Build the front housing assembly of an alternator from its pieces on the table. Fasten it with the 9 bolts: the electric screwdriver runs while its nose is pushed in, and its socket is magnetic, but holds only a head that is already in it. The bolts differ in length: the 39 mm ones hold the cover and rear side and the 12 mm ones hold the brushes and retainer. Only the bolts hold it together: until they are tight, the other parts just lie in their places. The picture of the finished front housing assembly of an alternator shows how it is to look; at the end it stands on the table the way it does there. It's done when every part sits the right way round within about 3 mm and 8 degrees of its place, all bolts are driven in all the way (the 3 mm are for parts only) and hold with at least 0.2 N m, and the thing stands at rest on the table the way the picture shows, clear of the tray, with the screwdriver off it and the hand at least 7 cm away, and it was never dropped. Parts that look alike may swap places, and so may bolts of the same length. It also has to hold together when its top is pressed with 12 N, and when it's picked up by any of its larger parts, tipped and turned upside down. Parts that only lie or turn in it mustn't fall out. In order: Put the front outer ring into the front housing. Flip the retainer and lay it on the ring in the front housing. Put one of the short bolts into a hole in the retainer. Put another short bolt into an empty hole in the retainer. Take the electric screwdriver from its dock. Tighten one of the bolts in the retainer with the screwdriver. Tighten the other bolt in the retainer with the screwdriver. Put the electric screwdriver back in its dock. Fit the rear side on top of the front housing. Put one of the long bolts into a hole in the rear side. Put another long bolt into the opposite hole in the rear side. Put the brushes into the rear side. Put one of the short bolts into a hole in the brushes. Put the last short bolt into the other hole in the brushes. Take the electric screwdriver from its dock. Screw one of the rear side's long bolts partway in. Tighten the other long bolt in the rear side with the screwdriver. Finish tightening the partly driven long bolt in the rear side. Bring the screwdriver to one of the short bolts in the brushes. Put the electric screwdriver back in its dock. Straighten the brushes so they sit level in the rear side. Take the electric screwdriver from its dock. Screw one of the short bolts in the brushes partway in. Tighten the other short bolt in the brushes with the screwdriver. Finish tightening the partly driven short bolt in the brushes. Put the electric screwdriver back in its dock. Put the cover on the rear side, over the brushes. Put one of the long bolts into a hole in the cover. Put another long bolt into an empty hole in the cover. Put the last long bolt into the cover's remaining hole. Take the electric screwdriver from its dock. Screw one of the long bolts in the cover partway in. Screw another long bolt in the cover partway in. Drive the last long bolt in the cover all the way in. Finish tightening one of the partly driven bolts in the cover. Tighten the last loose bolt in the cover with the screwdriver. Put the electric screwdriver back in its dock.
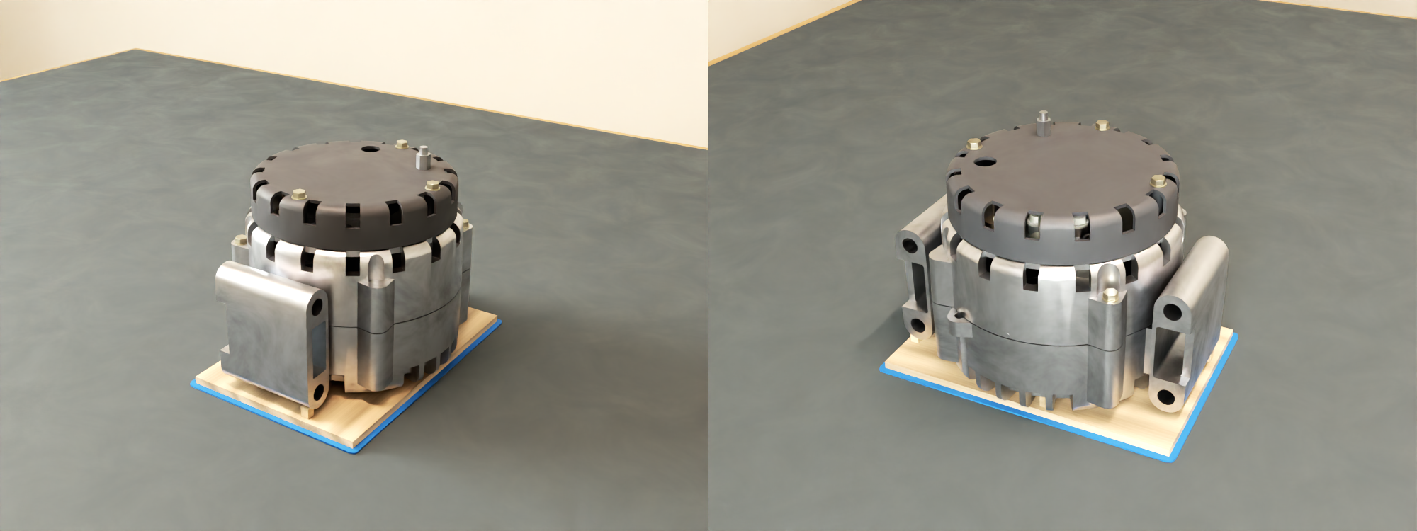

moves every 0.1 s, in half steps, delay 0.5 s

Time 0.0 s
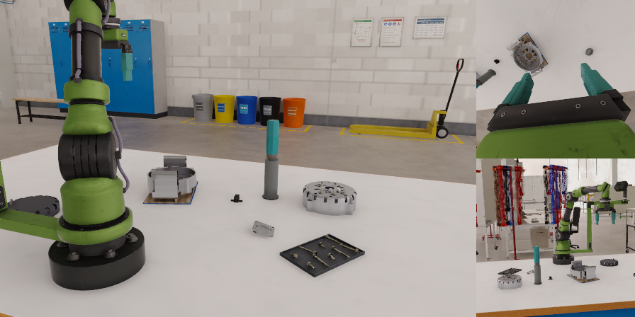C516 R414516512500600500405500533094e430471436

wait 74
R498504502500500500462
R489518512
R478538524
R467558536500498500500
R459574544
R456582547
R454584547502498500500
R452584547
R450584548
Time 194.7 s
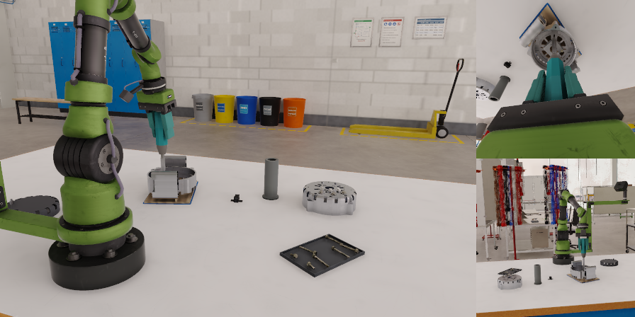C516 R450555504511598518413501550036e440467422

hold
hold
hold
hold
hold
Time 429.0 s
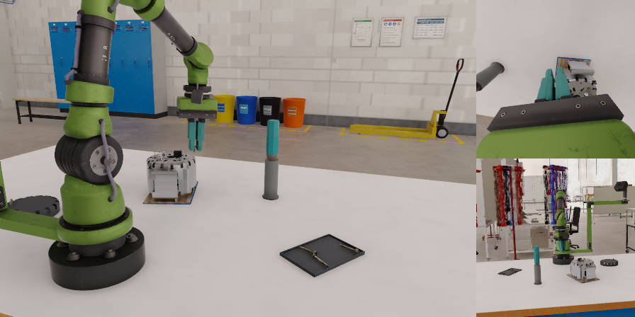C516 R473558482494600501404495474008e444467420

R494508507
R500502502
hold
hold
hold
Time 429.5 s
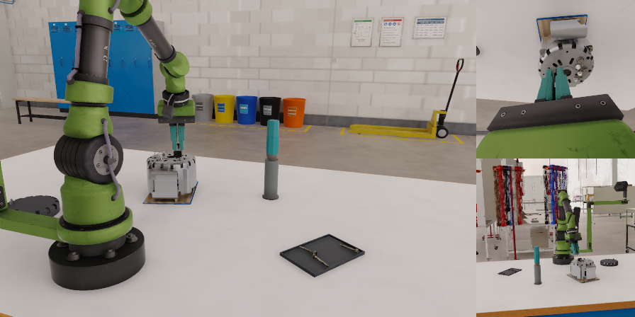C516 R460562500497597525401500489008e443467421

hold
R500506500
R500516500
R500518500
R500512502
R500508500
R500506500
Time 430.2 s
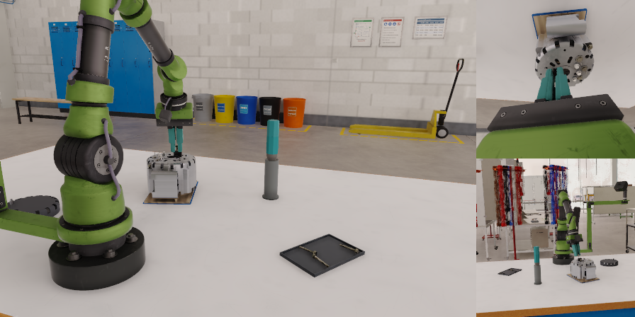C516 R459563501497596527401500490008e443467422

R502506500
R502506500
R502506500
R500506500
R500504500
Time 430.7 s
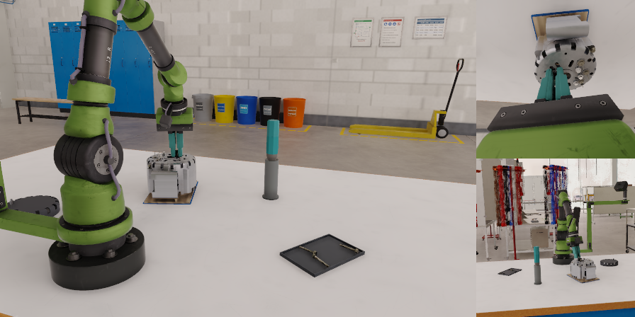C516 R459567501497596527401500489008e444468424

hold
hold
hold
hold
R500502500
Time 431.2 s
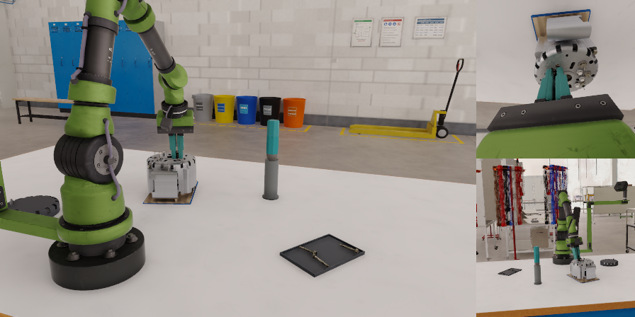C516 R460568501497596527401500490008e445468425

R500506500
R498506500
hold
hold
hold
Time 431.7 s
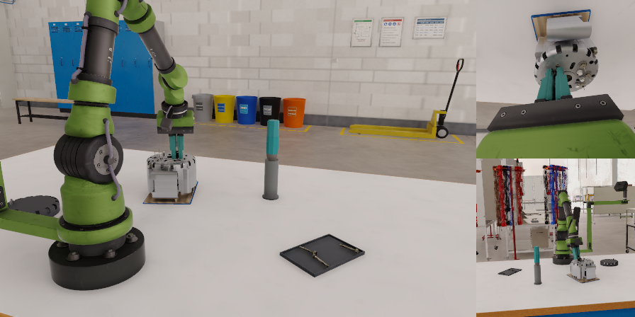C516 R460568501497596527401500490008e445468425

hold
R500502500500500500515
R500502500500500500506
R500500500
hold
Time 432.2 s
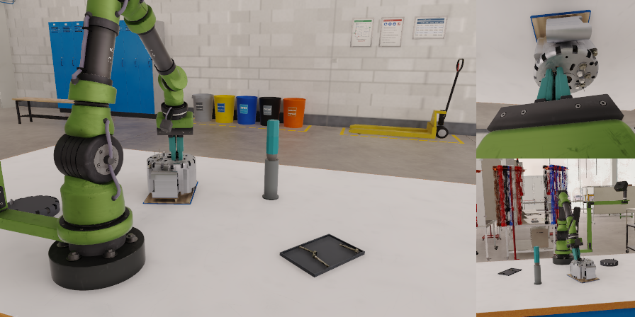C516 R459569501497596527401500489008e445468425

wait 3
R500488500
R500472500500500500526
R500470502494500499500
R501478504486500499500
R500482508478500499500
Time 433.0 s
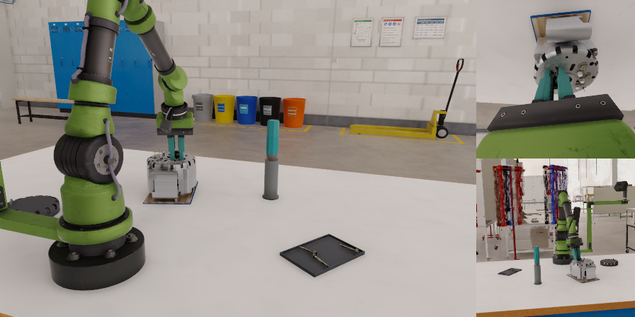C516 R459569501497596527401500490014e445468425

R500480508472500498500
R500480510468500497500
R500478510466500494500
R500478508468500495500
R498480508470500497500
